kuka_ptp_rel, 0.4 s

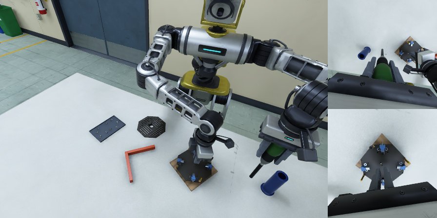R joints 83 0 -95 68 -96 84 -40, 469 51 65, 1 -3 -100, 94 33 0, 9. L joints 97 42 -82 83 -86 103 32, 505 234 242, 0 -1 -100, -17 -99 1, 36. Torso joints 357. Base. Camera 856 24 658, -70 -21 -68, -32 95 4

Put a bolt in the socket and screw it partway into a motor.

R: PTP_REL {A1 -0.61, A2 0.06, A3 -0.66, A4 -0.06, A5 -0.63, A6 -0.81, A7 -2.68}
R: GRIP(9.8)
L: GRIP(26.5)
